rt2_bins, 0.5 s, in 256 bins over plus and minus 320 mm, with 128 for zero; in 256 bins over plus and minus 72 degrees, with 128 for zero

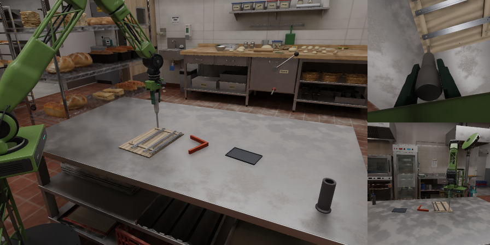R 776 192 172, 0 -1 -100, -81 -58 1, 34. Base. Camera 444 -1136 601, 33 87 -38, 93 -36 -3

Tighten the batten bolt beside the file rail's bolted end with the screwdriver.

0 128 128 128 128 128 128 231 128 128 128
